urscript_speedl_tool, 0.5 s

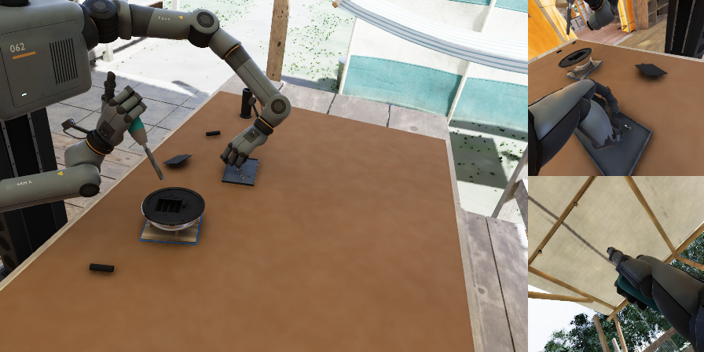R -245 410 935, 59 -41 70, 29 -70 -65, 0, tips 72 93 78, 24 42 88, 6 35 81, -12 32 76. L -26 696 1123, -25 95 18, 60 0 80, 1, tips 17 -34 108, 25 -59 109, 6 -44 75, -13 -40 67. Base. Camera 1478, 6 55 83, 99 -10 0

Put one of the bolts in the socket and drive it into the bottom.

speedl(in_tool([0.000, 0.000, 0.000, 0.00, 0.00, 0.00]), a=5) # right
rq_move(255) # right
set_thumb([0.000, 0.000, 0.000]) # right
set_index([0.000, 0.000, 0.000]) # right
set_middle([0.000, 0.000, 0.000]) # right
set_ring([0.000, 0.000, 0.000]) # right
speedl(in_tool([0.008, 0.023, 0.020, 0.00, 0.00, -0.01]), a=5) # left
rq_move(251) # left
set_thumb([0.000, 0.000, 0.000]) # left
set_index([0.000, 0.000, 0.000]) # left
set_middle([0.000, 0.000, 0.000]) # left
set_ring([0.000, 0.000, 0.000]) # left
set_base([0.000, 0.000, 0.000])
